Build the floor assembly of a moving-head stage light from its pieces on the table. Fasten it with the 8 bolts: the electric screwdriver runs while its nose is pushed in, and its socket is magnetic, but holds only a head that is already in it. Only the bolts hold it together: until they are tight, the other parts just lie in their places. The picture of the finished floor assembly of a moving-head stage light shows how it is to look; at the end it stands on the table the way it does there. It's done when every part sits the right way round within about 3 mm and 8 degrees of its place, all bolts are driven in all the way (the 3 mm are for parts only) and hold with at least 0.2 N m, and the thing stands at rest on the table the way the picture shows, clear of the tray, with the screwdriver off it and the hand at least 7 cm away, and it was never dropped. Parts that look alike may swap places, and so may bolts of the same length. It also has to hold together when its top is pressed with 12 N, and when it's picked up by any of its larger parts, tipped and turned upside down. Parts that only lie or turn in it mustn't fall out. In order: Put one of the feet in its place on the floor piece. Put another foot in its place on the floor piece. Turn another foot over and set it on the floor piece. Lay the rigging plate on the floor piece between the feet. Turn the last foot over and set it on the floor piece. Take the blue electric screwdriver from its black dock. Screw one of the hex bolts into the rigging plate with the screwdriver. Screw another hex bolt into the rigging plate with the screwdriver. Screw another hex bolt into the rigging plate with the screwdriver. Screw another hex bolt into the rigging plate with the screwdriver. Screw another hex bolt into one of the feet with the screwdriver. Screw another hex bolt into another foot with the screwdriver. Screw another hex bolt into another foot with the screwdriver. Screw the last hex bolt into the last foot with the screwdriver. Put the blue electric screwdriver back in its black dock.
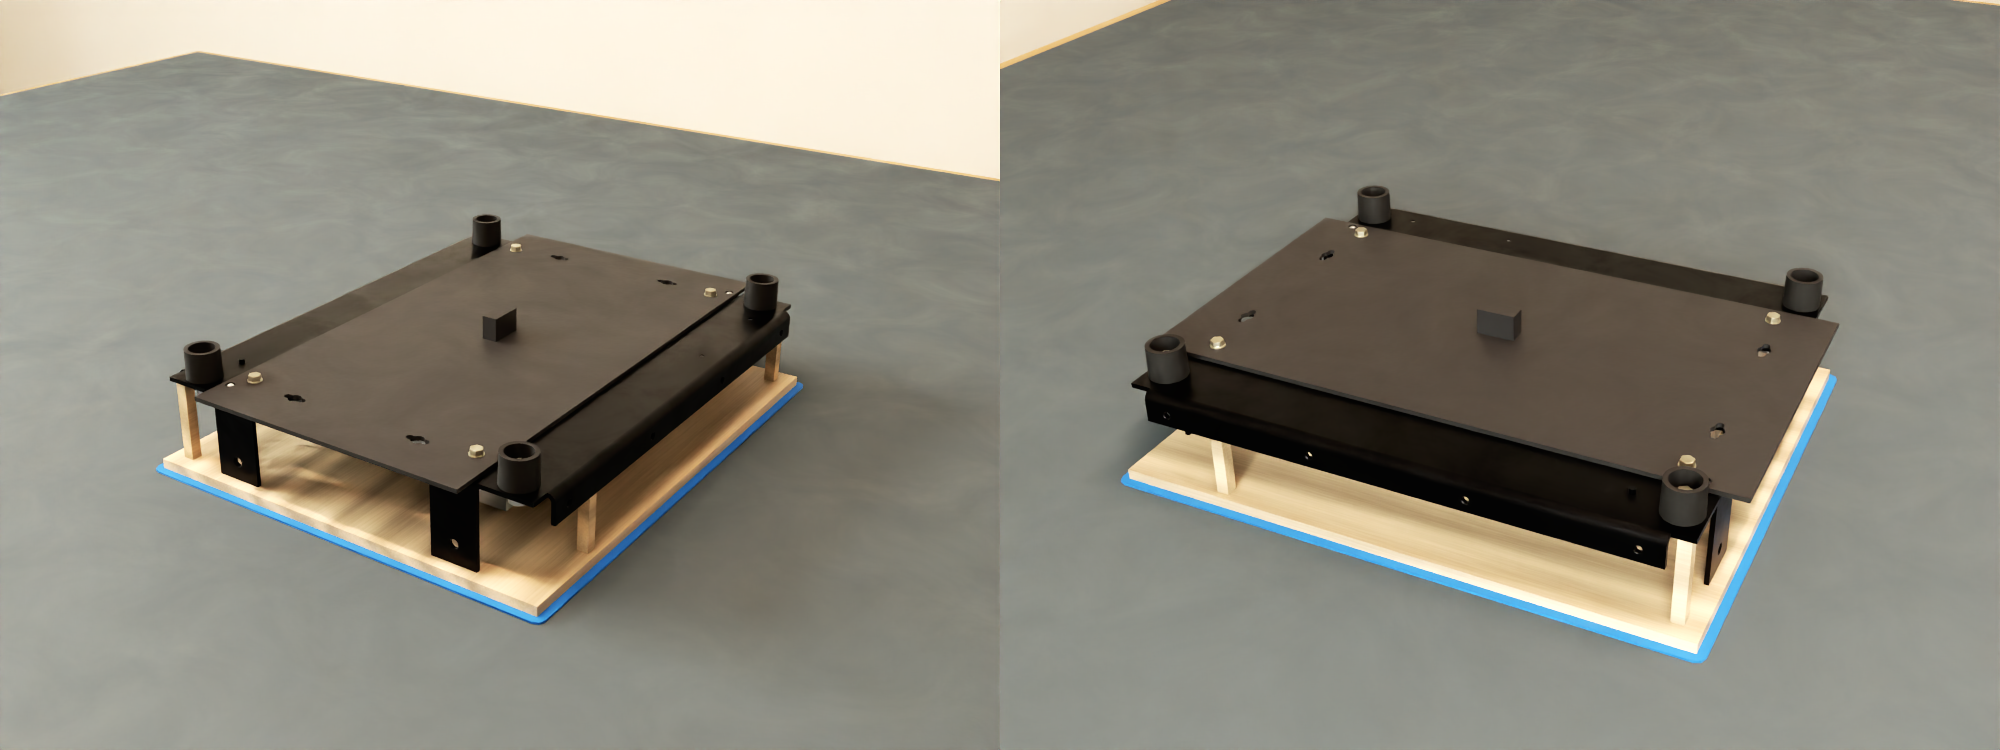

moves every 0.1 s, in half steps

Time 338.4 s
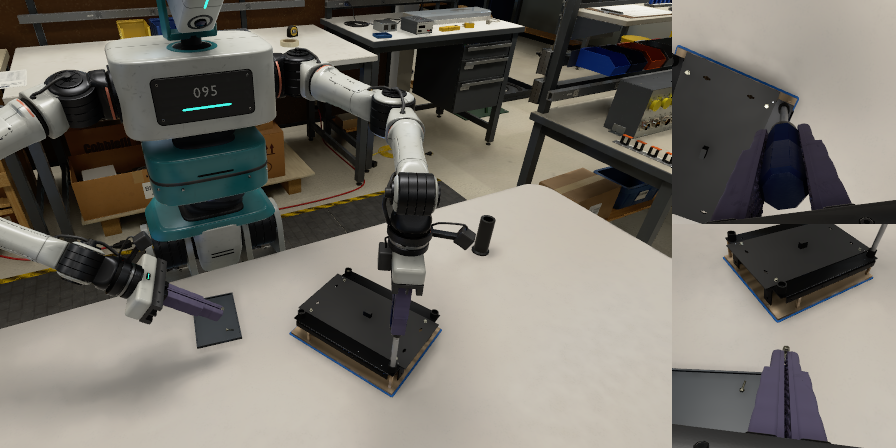C534 R447664418577560521524503403002e328595416 L533648398501600496493496400029e531579472

R529470487508494463500
R526470489510496462500 L499512503
R525470487510498462500
R522472485508500465500 L499512504
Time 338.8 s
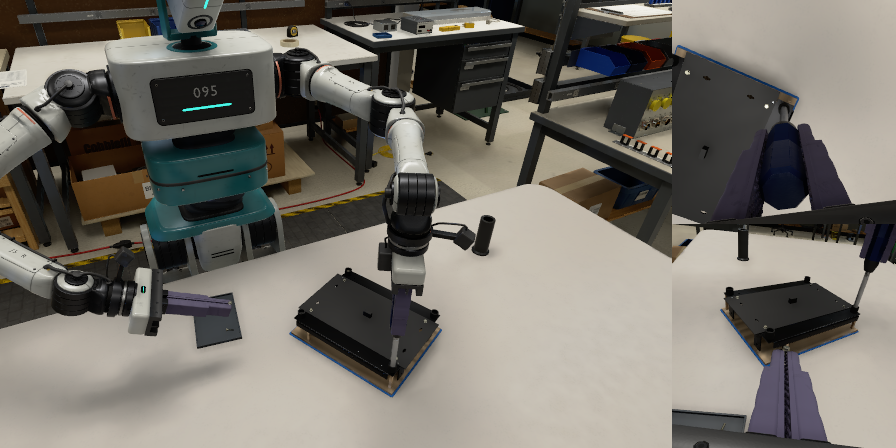C534 R453657415590535528528503404002e328608421 L533648398501600496493496400029e531579472

R517478488506502470500
R513484489506502476500
R508488493505500485500 L501512502
R505492496502500493500
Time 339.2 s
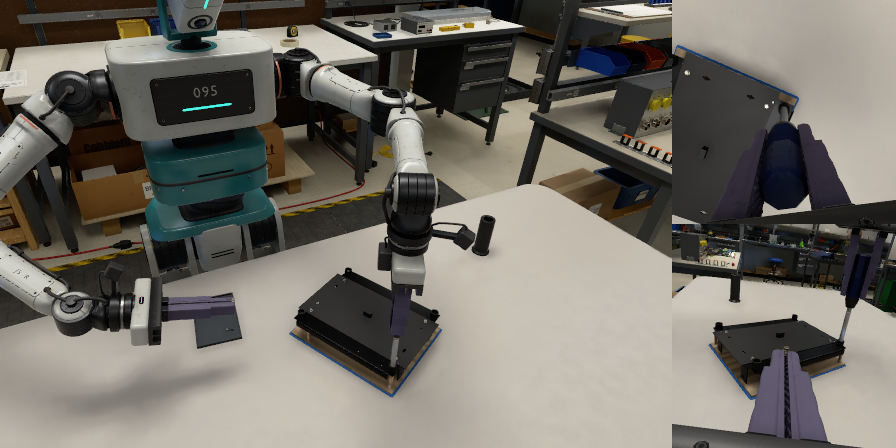C534 R456653412594517528528502404002e330616424 L533648398501600496494496400029e531579472

R503498497501500496500 L499512503
R504500499
L499512504
hold
